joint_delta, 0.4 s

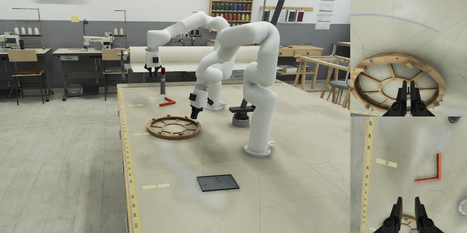R joints 27 -12 -39 126 -8 63 68, 469 -431 231, 0 0 -100, -97 -25 0, 24. L joints -11 4 70 144 -31 35 -77, 290 -3 81, 23 6 -97, -30 95 -1, 6. Camera 728 1462 645, -20 -91 -35, -98 21 2

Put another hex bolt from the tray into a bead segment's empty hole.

R500500500500501500499500 L670598443468270582727494
